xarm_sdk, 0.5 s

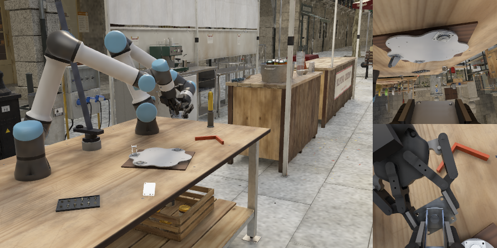R 398 211 207, -4 49 -87, 96 -23 -17, 21. L 396 249 176, 24 -88 -41, 97 22 8, 50. Camera 1423 -1412 576, -49 84 -23, 86 50 -2
right.set_servo_cartesian([397.7, 211.1, 206.6, -168.6, -27.6, 71.4])
right.set_gripper_position(213)
left.set_servo_cartesian([395.6, 249.4, 176.1, 169.1, 65.5, 93.0])
left.set_gripper_position(500)

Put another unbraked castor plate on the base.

right.set_servo_cartesian([398.0, 210.5, 206.4, -168.5, -27.6, 71.4])
right.set_gripper_position(137)
left.set_servo_cartesian([395.2, 251.2, 177.1, 169.1, 65.5, 93.0])
left.set_gripper_position(671)
